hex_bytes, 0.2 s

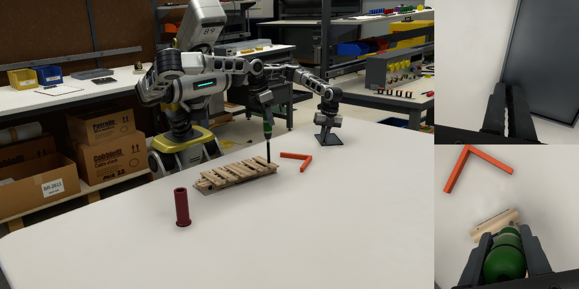R 160 425 1395, 26 96 6, 25 0 -97, 31. L 430 619 1680, -18 98 0, 98 18 -1, 6. Base. Camera 1398, -2 34 94, 100 7 0

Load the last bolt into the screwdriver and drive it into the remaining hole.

7F57FF831800800800CED8248137A2800800800FF8800800800
